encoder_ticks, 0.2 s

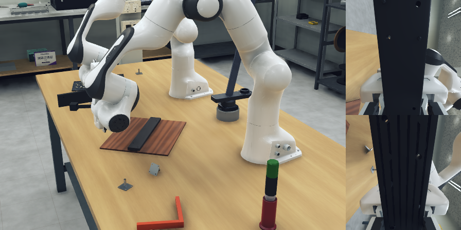R joints -10 31 31 124 98 68 -65, 549 -1 199, 0 100 -1, 0 1 100, 47. L joints 13 29 2 121 105 80 -61, 590 32 200, 6 -100 0, 0 0 100, 62. Camera 909 1616 789, -34 -86 -39, -93 38 -1
1932,2405,2400,3454,3166,2824,1309,47,2197,2383,2067,3420,3245,2961,1349,62

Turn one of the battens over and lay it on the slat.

1932,2404,2401,3454,3167,2825,1308,37,2202,2385,2071,3416,3252,2953,1349,62
